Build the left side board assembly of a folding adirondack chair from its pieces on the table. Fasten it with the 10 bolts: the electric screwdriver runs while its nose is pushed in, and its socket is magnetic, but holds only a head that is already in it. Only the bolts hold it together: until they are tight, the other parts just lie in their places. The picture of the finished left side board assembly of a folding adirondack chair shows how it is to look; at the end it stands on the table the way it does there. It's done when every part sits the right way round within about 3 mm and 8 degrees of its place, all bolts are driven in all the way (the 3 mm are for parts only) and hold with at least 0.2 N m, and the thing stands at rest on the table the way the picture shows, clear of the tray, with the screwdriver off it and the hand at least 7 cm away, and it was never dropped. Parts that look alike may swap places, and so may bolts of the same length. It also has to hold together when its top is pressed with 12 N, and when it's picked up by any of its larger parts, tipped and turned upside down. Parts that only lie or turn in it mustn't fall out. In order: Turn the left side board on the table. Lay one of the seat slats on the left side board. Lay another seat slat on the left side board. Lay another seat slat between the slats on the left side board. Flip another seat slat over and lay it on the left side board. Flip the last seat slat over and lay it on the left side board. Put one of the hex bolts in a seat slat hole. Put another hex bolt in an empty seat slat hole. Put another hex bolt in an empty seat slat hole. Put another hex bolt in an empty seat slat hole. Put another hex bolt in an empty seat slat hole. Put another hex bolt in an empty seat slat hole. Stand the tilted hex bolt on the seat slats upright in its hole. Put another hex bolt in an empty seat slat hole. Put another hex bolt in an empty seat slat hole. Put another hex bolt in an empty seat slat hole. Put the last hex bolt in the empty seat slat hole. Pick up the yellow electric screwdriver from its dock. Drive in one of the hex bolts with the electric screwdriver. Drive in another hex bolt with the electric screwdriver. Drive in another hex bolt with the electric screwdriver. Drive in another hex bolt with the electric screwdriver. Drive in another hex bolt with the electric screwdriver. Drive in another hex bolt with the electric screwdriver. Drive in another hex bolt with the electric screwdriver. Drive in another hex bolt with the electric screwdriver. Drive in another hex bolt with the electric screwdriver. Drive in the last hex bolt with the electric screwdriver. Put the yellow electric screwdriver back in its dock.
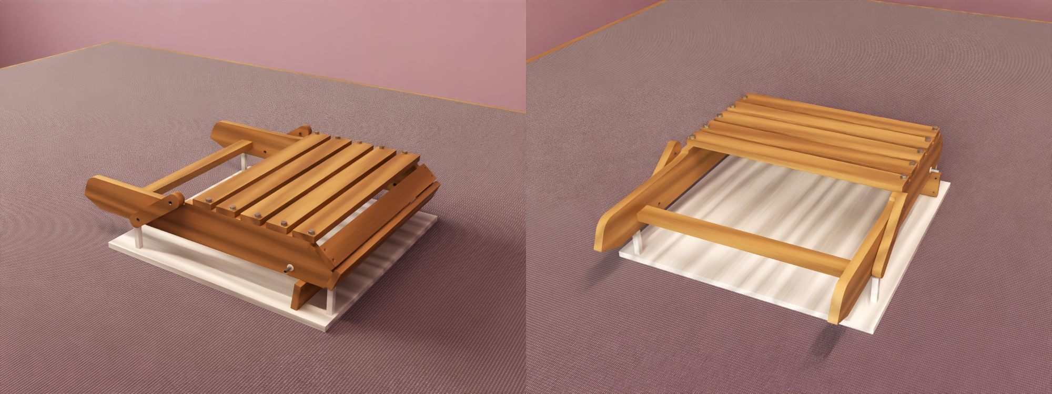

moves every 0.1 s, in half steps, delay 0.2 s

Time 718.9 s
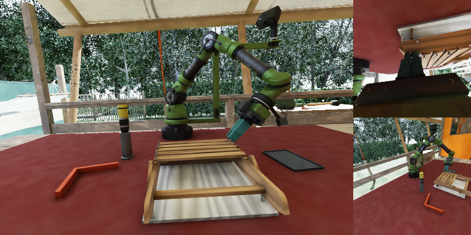C510 R542546382435576497504500400006e540457433

hold
hold
hold
hold
hold
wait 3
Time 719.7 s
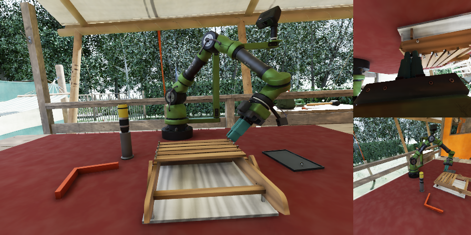C510 R542546382435576497504500400006e540457433

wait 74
R500502500
R499504502500500500514
R497502501500500500506
R500500500
R500500500
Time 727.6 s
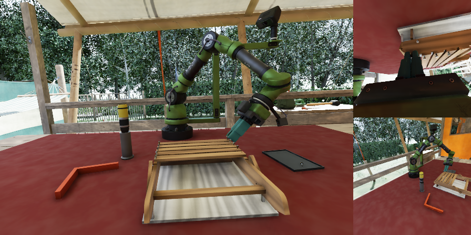C510 R542546382435576497504500400006e540457433

hold
hold
hold
R500496500
R500490500
